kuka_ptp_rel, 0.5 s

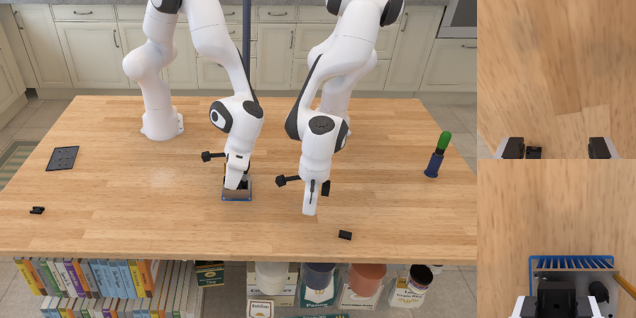R joints 63 24 -22 130 -5 38 -43, 449 -54 73, 0 -28 -96, -100 0 0, 28. L joints -3 23 19 129 -15 29 -74, 573 202 88, 0 0 -100, -98 20 0, 51. Camera 1416 6 894, -79 -2 -61, -2 100 0

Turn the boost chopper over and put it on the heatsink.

R: GRIP(18.0)
L: PTP_REL {A1 2.86, A2 0.89, A3 -7.60, A4 -2.61, A5 5.46, A6 0.58, A7 25.89}
